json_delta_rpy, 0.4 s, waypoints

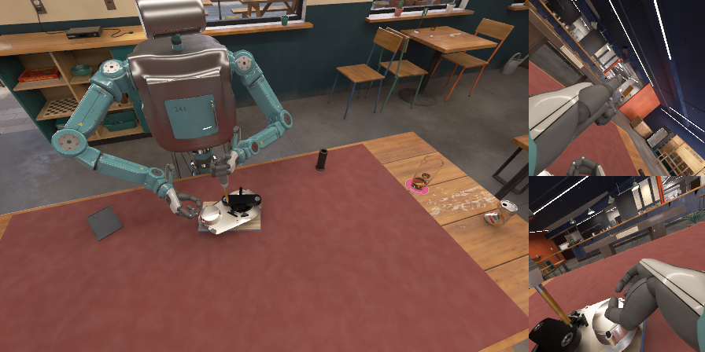R 500 -41 104, 24 88 -41, 97 -25 4, 5, tips 18 33 107, 18 61 108, 7 44 74. L 486 0 296, 8 -99 13, -99 -9 -9, 0, tips 66 -95 80, 22 -42 76, 5 -42 75. Base. Camera 1105 17 850, -67 21 -71, 29 96 1

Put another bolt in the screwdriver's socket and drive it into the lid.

{"right": {"position": {"x": 0.1, "y": 0.1, "z": -0.4}, "thumb": {"thumb_x": 0.1, "thumb_y": 0.1, "thumb_z": 0.0}, "index": {"index_x": 0.0, "index_y": 0.0, "index_z": -0.1}, "middle": {"middle_x": 0.0, "middle_y": 0.1, "middle_z": 0.2}}, "left": {"position": {"x": 0.1, "y": 0.1, "z": -1.4}, "rotation": {"roll": 1.0, "pitch": 0.5, "yaw": -0.2}, "thumb": {"thumb_x": -2.0, "thumb_y": -1.0, "thumb_z": 0.3}, "index": {"index_x": 0.8, "index_y": -1.0, "index_z": -5.1}, "middle": {"middle_x": 0.2, "middle_y": -0.7, "middle_z": -5.4}}, "base": {"forward": -0.4, "left": 0.6, "turn_left": 0.0}}
